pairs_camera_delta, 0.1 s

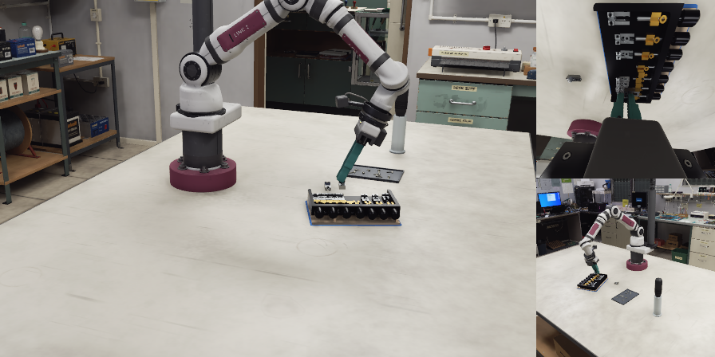R 167 -7 1394, -42 85 32, -6 32 -94, 6. Camera 532, 1 -94 -33

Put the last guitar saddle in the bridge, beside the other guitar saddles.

position x=+15 y=+8 z=+20 rotation rx=+0.2 ry=-3.6 rz=-1.7 grip=-6
